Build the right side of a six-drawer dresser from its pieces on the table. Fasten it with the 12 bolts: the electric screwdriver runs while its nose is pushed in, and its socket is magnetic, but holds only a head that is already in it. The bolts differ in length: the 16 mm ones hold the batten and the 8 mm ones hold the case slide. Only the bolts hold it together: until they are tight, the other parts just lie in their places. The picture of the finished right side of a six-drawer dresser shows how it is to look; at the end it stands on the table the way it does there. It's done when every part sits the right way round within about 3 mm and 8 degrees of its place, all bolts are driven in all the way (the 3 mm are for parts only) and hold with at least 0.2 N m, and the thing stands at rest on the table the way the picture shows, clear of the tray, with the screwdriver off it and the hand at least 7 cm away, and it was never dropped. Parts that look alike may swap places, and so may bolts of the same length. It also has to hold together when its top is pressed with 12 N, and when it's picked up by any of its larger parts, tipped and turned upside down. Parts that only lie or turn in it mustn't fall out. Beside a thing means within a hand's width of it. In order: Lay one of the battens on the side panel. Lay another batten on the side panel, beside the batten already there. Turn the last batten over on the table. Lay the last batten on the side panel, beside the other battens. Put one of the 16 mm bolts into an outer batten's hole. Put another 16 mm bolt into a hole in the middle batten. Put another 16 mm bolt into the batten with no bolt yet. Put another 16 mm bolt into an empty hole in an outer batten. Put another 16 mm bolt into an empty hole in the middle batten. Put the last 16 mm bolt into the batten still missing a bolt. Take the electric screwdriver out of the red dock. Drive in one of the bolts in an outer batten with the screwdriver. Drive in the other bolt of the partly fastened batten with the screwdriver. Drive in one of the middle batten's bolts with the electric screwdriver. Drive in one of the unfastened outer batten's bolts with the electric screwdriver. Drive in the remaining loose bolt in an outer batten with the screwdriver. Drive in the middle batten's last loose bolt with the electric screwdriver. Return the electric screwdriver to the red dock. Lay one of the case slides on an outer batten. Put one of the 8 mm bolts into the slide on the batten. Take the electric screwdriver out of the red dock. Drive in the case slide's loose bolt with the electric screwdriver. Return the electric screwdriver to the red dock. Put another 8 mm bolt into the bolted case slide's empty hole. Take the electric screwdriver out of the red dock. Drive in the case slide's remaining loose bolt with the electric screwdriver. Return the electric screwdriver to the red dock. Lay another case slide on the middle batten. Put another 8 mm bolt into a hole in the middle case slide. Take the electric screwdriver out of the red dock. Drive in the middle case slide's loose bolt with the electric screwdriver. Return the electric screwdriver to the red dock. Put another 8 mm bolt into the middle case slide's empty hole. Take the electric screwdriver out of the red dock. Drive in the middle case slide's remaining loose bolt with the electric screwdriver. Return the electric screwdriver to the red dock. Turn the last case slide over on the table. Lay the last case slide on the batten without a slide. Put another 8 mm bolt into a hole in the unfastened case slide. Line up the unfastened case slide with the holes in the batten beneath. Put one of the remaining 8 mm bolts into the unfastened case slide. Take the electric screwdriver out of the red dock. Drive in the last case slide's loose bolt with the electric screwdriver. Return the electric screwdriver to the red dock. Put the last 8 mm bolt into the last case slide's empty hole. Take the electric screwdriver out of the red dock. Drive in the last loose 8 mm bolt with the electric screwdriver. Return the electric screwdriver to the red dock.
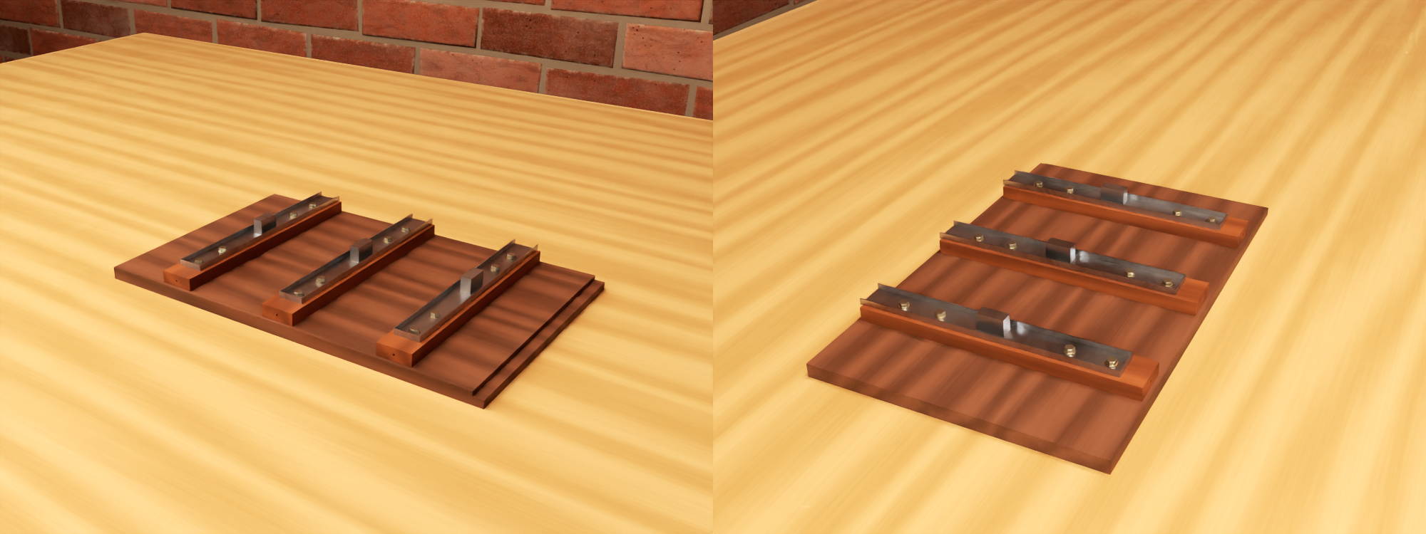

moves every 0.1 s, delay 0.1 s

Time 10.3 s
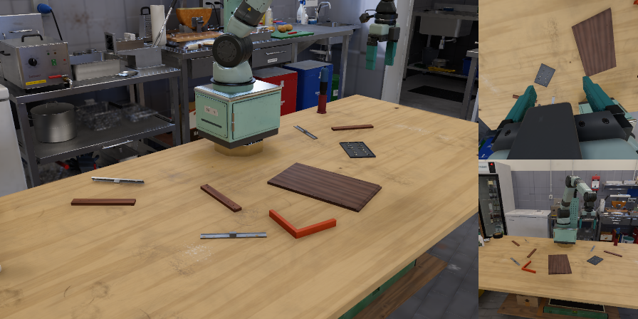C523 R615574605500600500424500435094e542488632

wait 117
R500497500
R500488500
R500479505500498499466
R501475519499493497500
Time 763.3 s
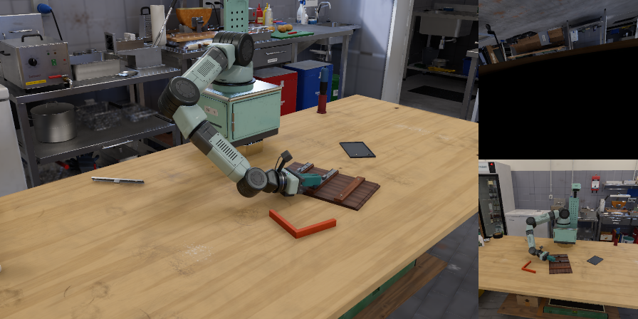C523 R565652564590515541458502591005e459590570

hold
hold
hold
hold
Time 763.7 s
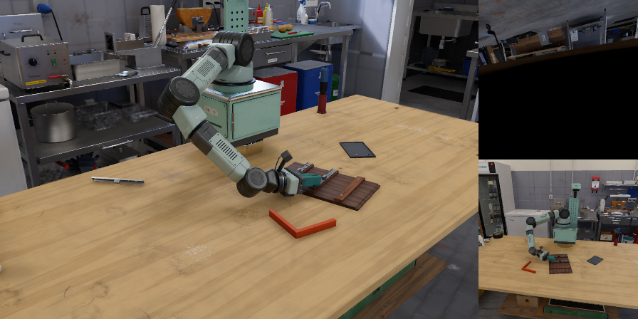C523 R565652564590515541458502591005e459590570

hold
R500501500500500500490
hold
R500501500500500501514
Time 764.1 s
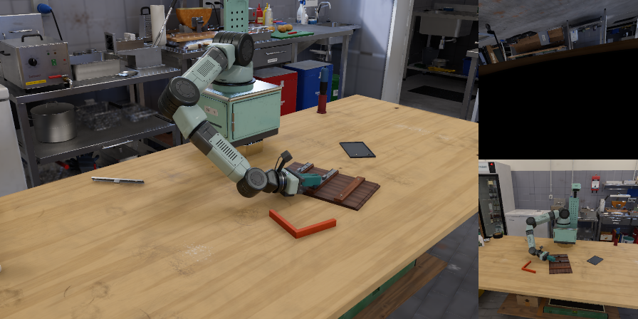C523 R565652564590515541458502591005e459590570

R500501500500500501511
hold
hold
hold
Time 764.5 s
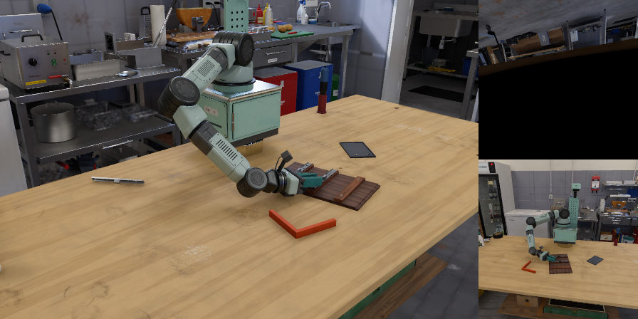C523 R565653564590515541458502591016e459590569

R500499500
R500498500
R500497500
R500495500500500500510
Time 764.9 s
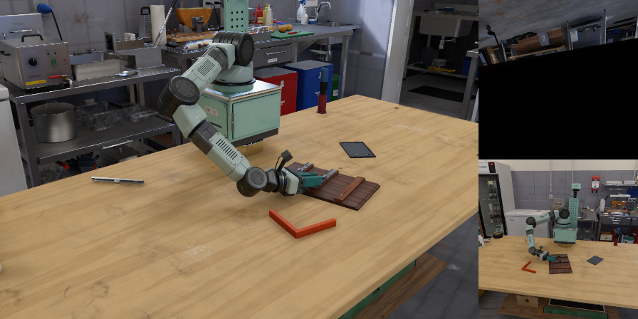C523 R565652564590515541458502591016e459589569

R500495500
R500496500
hold
hold
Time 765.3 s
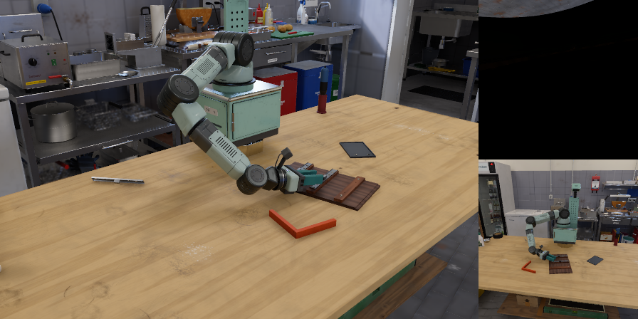C523 R565650564590515541458502591026e458588569

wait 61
R500498500
R500490501
R500479502
R502467506499499501500
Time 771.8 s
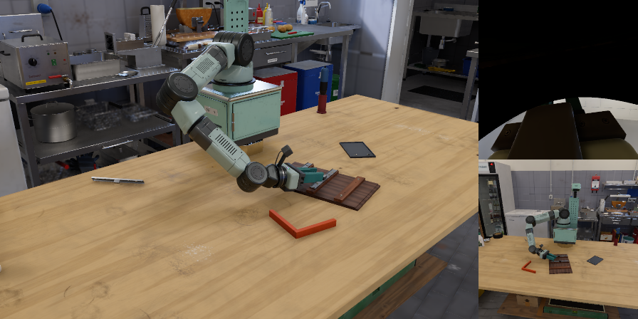C523 R565646565590515541458502591026e457584569

R506459511498497502536
R510457518498494503500
R513458525497492505500e507458495
R515463532496491506500
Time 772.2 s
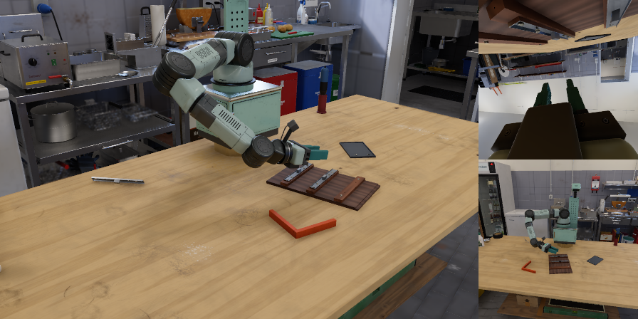C523 R569628572586521547452503587047e457567567

R516467537495489506500
R516474539494488507500
R516479541494487507500
R516482542493486507500
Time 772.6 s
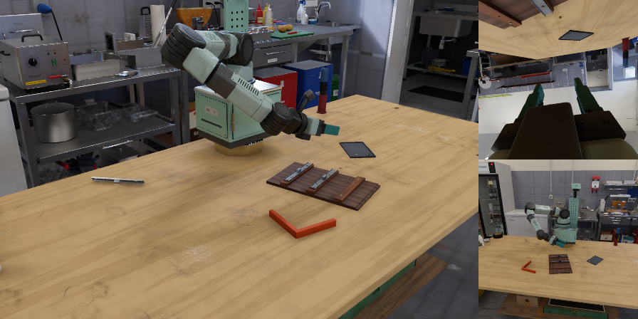C523 R576616589574534558437504577062e468548565

R516484545492486507500
R516486545492486507500
R517488545491485507500
R517489546490484506500e550465509
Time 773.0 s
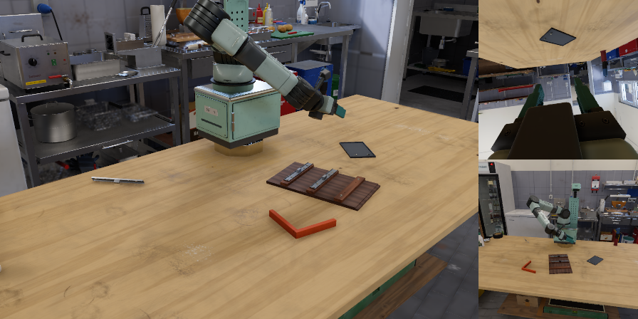C523 R584609609555550567421506561062e487530566

R516490546490484506500
R516492545490484505500
R515493546489484505500
R514494545489484504500
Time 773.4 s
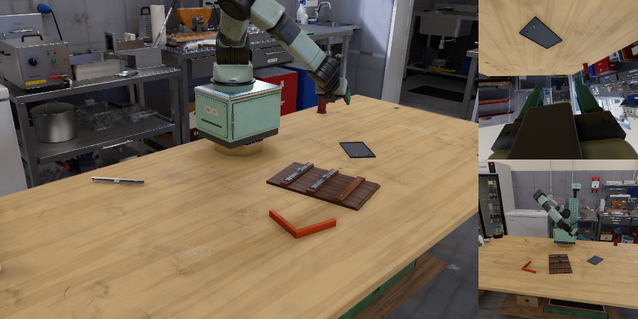C523 R590606629534564569408506539062e510515574

R515494545489484503500
R516495544489485503500
R516495545489485503500e545481538
R515496546489485502500
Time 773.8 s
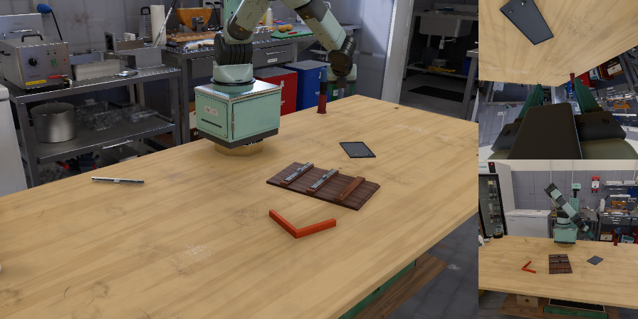C523 R597603649514577563401506515062e531505590

R514497547490486501500
R513497549490486500500
R513498549489486499500
R513499549490486499500
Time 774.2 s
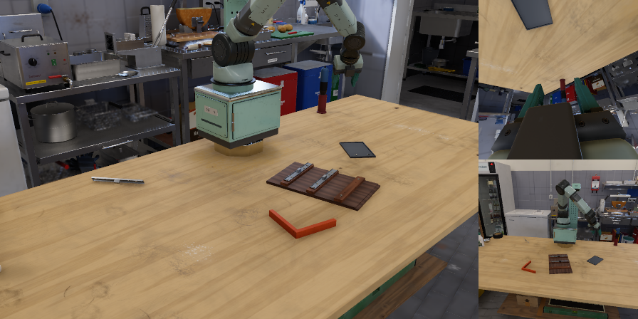C523 R603602669502586551400506492062e547500610

R512500549490487499500
R511500548491488499500e525502543
R509499550491487498500
R507499549491488498500
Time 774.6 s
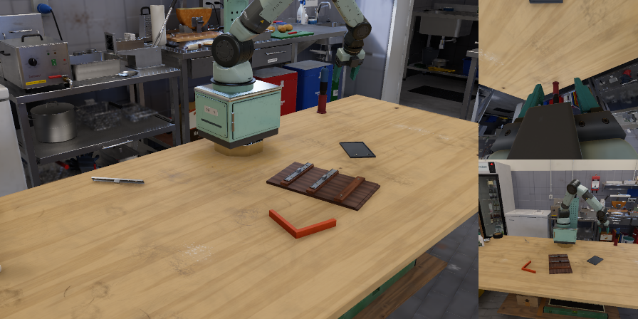C523 R608602691494592538404505472062e558500629

R505499549491488498500
R503499547492489497500
R502499549493489497500
R502501549493489497500
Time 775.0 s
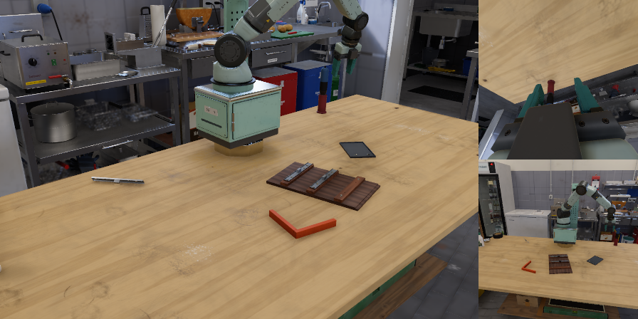C523 R609602712492596525411504455062e563502649

R502502551493489497500e512516543
R501502550493490497500
R499501551493490496500
R496500550494490496500
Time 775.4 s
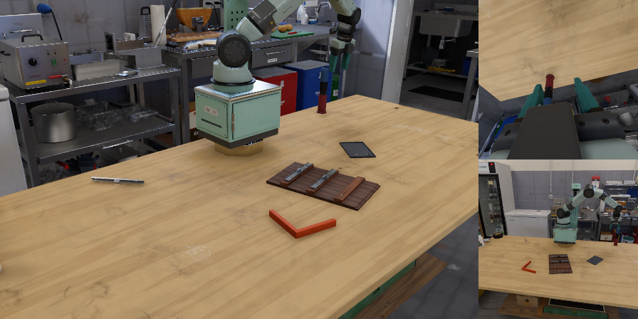C523 R610602734493599513419502441062e567509669

R494500550494490496500
R493500549495491496500
R492500549495492496500
R493502542496493497500
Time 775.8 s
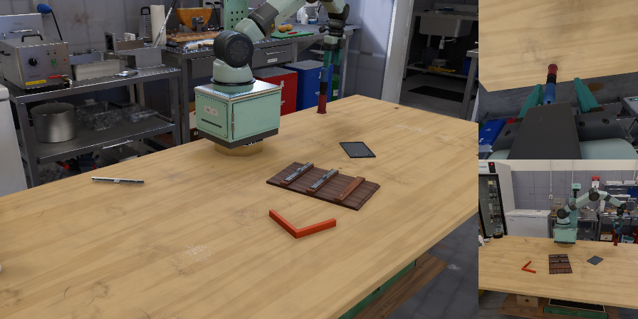C523 R607602756497600504428501430062e566518688

R493504535497494497500
R495506524498496498500
R497507515499497499500
R500505507
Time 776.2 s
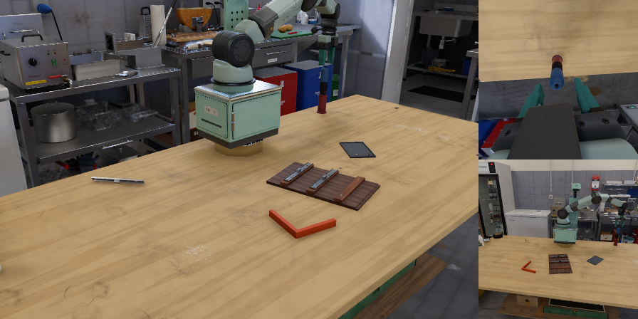C523 R604605767500600500433500426062e564526699

hold
hold
hold
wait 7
R499502500
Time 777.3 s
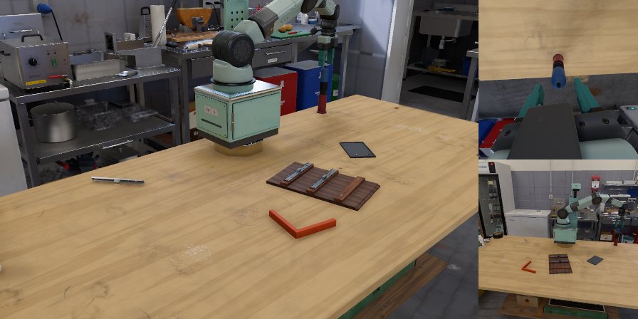C523 R604605768500600501433501425062e564526699

R499511500
R499520501499500500500e505510501
R499527500
R500528500500500500488
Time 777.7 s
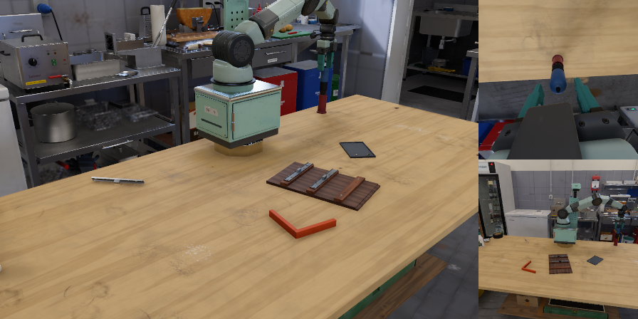C523 R604612768500600500433500425062e565530700

R499527501
R499523501
R500517500
R501512499
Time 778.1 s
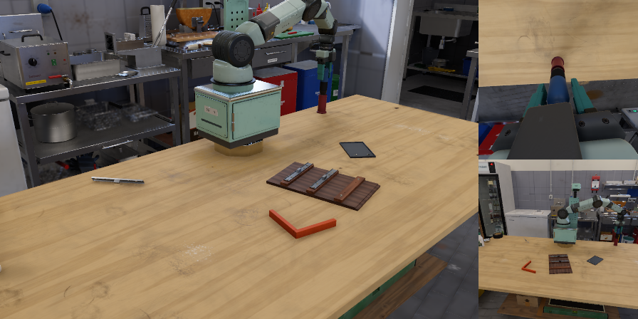C523 R604622768500600500433500425050e566534702

R500506500
hold
hold
R501500500500500500460
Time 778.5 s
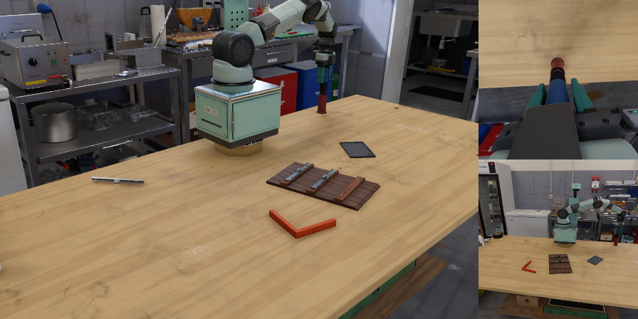C523 R604624768500600500433500425050e567535702

R501500500500500500460
R500500500500500500460
R499500500500500500464
hold
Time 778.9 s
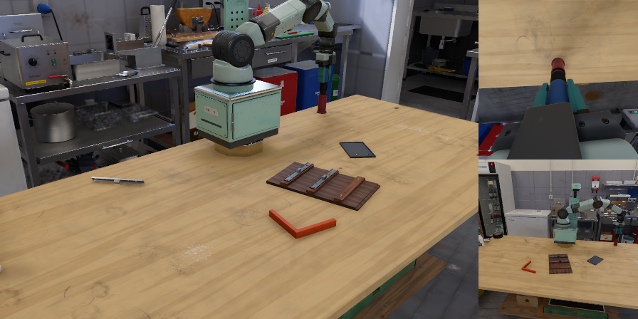C523 R604624768500600500433500425036e567535702

hold
hold
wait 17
R500494500
R500485500
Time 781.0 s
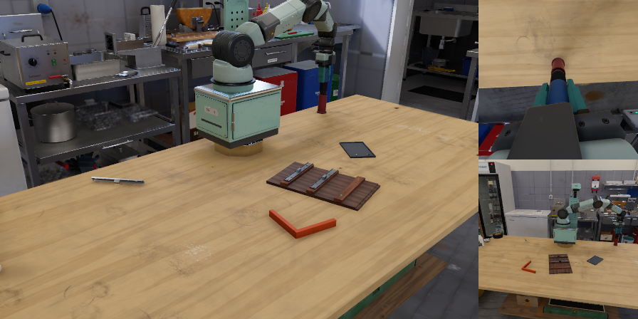C523 R604624768500600500434500425036e566535702

R500472500
R501460500
R502452499
R503449496
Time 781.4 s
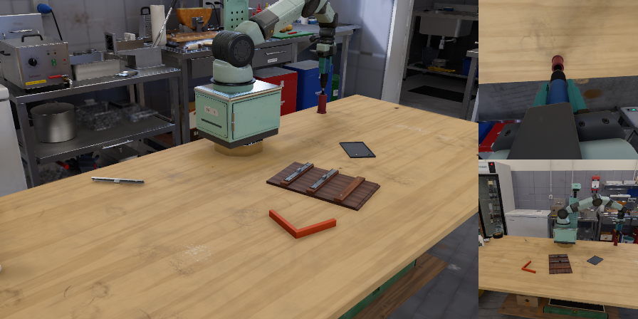C523 R604608768500600500433500425036e564527700

R505453486
R507458472e500472473
R507466461
R506473456
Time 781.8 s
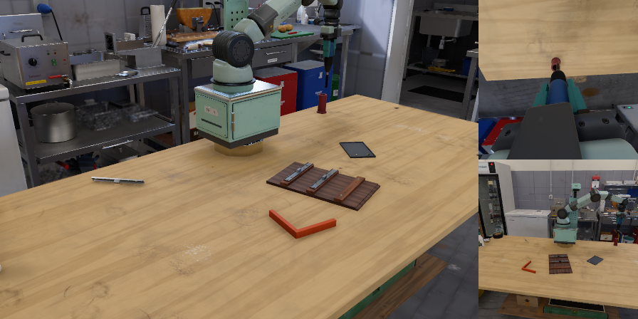C523 R606592759500600500433500425036e563519693

R505479453
R505483450
R504487450
R504489450500501500500
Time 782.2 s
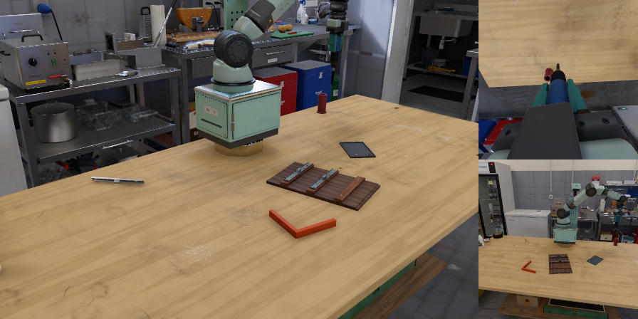C523 R609583736500600500433500425036e560503673

R502491450
R500493448
R499494447
R498495449
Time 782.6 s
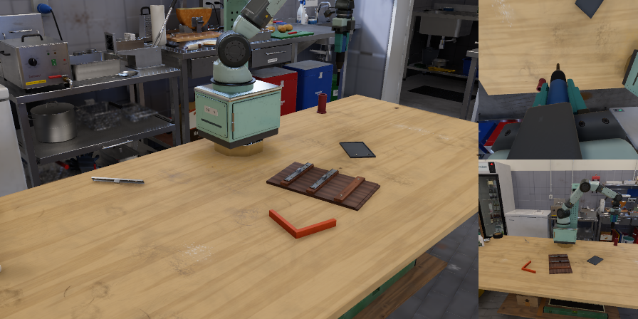C523 R609580713500600501433501426036e553494659

R495495449e483485472
R493496448
R493495450
R493494452500501500500
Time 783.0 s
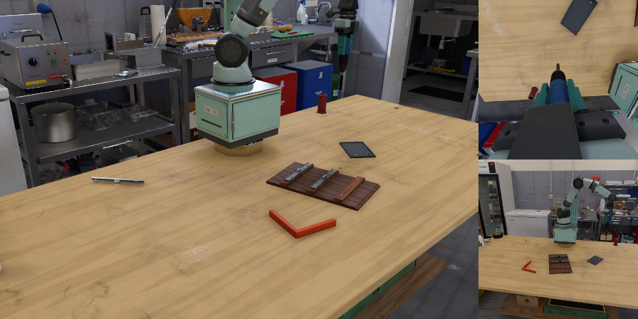C523 R606579691500600500433501426036e545488648

R492494450
R491495448
R490497448
R488499447
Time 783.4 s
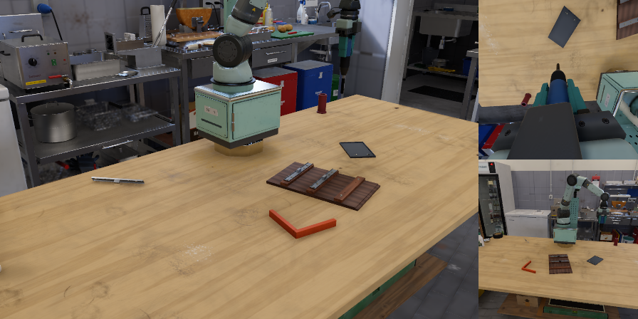C523 R603577668501600501432501427036e534483641

R486500450
R485500450499501500500
R483501452
R481502453
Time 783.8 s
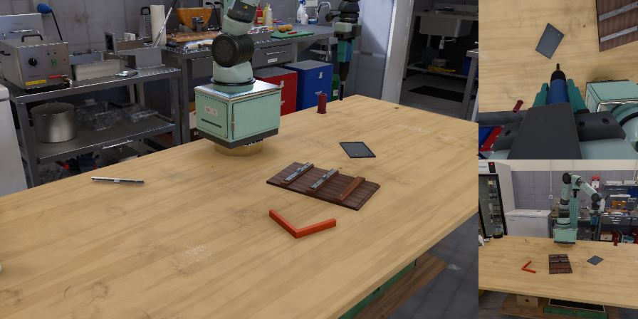C523 R597578649501600500432500427036e527480638

R482502453
R484502451500501500500
R484503451
R483504451
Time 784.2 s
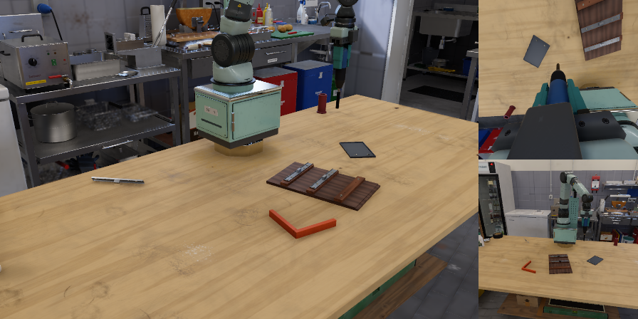C523 R589580625501600500431501427036e519478635

R482505451
R482506451
R483507452500501500500
R485508454
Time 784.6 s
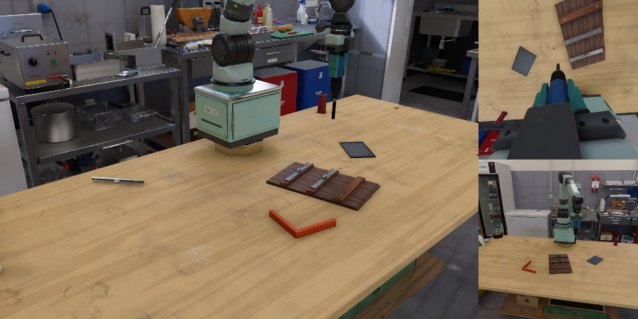C523 R581583604501600500431501428036e517479630

R485511453e500506475
R486513454
R485516454499501500500
R484518456
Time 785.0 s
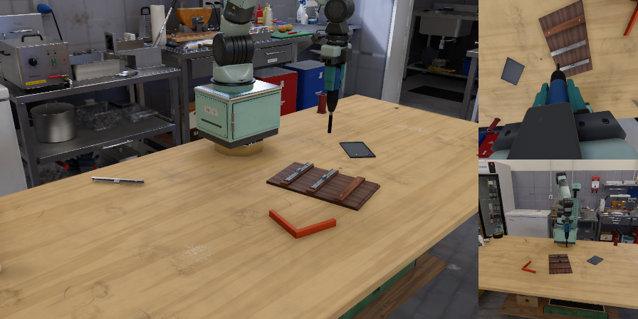C523 R574589583501600500430501428036e518482619

R484521458
R483526459
R485530466
R489532476
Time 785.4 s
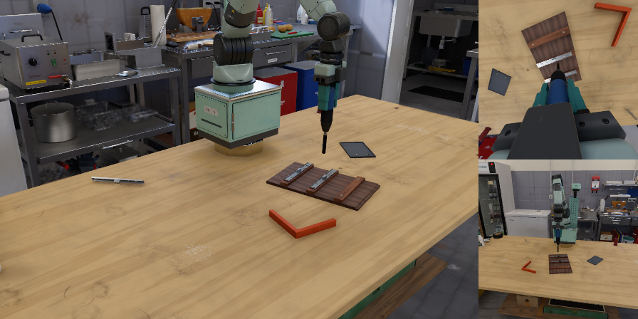C523 R567600567500600500430500429036e519489606

R494530485
R499523494
R500518498
R500514500
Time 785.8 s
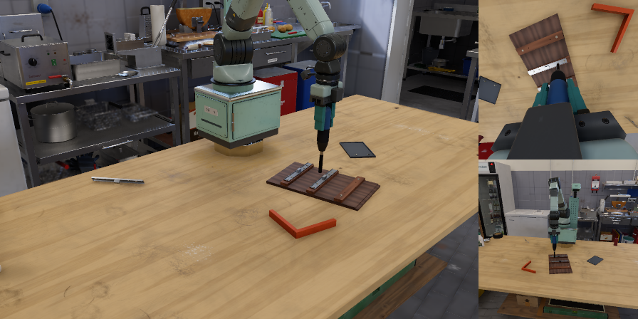C523 R566612562501600500430500429036e522494599

R500510500
hold
hold
hold
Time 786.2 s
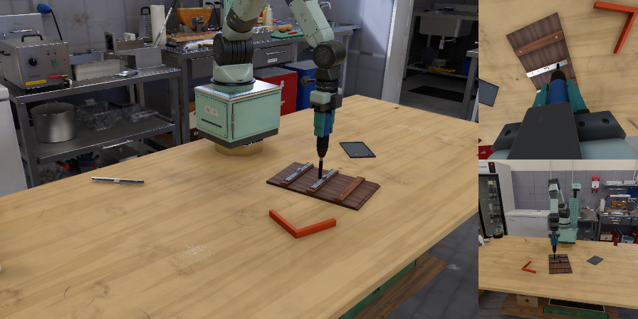C523 R566614562500600500430500429036e523495597

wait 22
R500500500
R499501501
R499502502
R498502501
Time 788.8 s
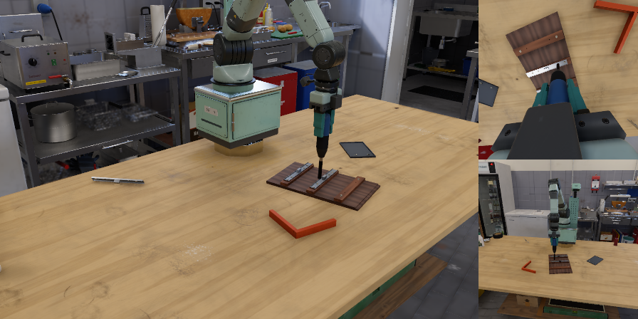C523 R566615563500600500430500429036e523495597

R498502501
R498501501
R499501502
R499502501
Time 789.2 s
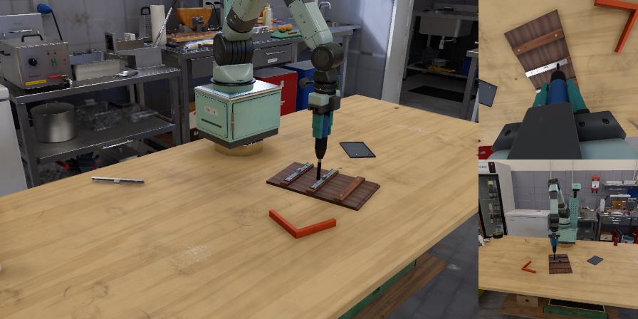C523 R565616563500600500430500429036e523496597

R499502501
R499500501
hold
hold
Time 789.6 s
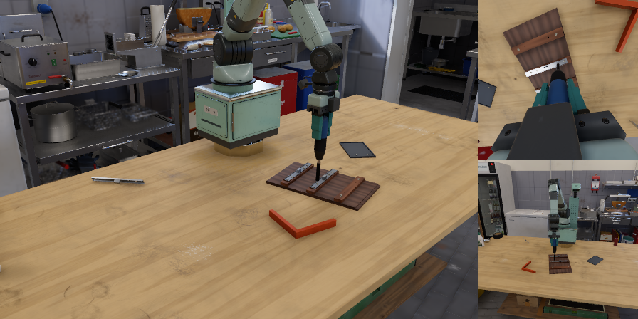C523 R564617564500600500430500429036e523496597

hold
R500500500
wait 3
R500500500
hold
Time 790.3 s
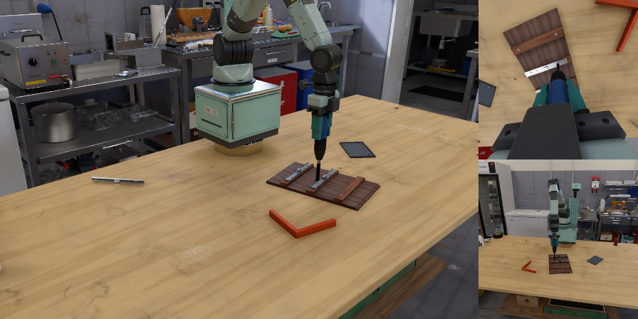C523 R564618564500600500430500429036e524496597

hold
hold
R500500500
hold
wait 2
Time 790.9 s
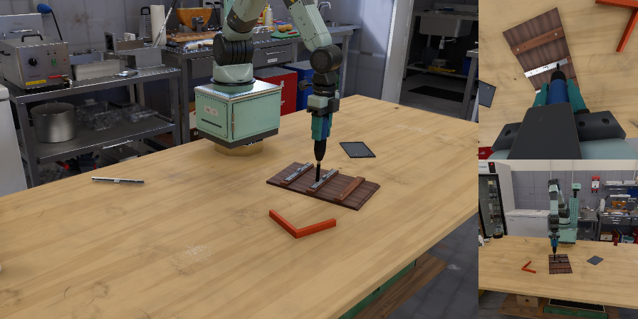C523 R564618564500600500430500429036e524496597

R500500500
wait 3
R500500500
hold
hold
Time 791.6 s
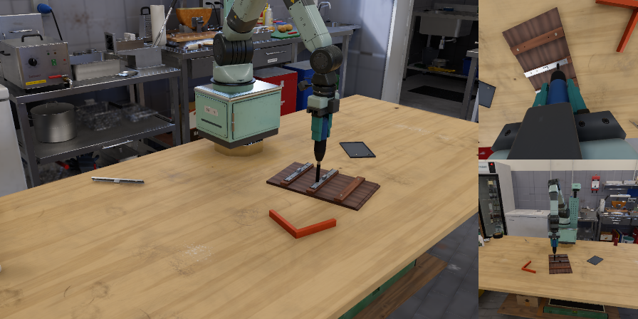C523 R564619564500600500430500429036e524497596

hold
hold
R500500500
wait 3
R500500500
hold
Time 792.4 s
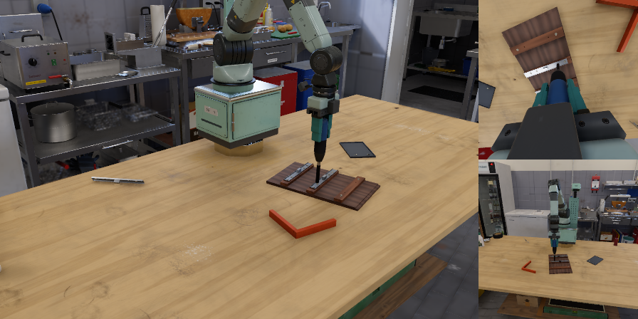C523 R564619564500600500430500429036e524497596

hold
hold
R499500500
hold
hold
